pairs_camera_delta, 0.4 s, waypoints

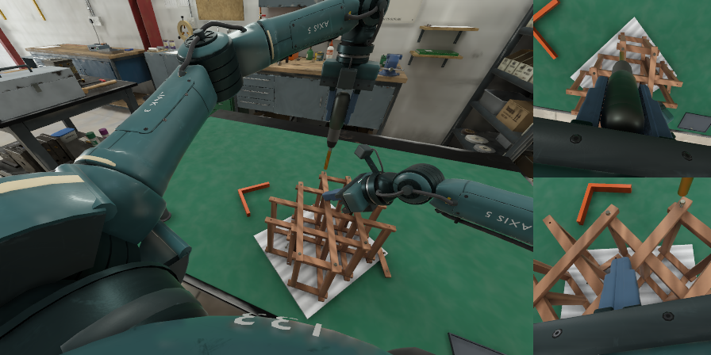R 165 49 523, -48 18 86, 75 -43 51, 0. L 179 -152 490, 0 76 65, 93 24 -29, 34. Base. Head 37 40. Camera 562, 0 -76 -65

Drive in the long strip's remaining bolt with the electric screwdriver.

R: position x=+0 y=+6 z=+4 rotation rx=-0.9 ry=+0.2 rz=-0.4 grip=+1 | L: position x=+3 y=+9 z=+14 rotation rx=+0.0 ry=+0.2 rz=+0.1 grip=-34 | base forward=+0 left=+0 turn_left=+0.0
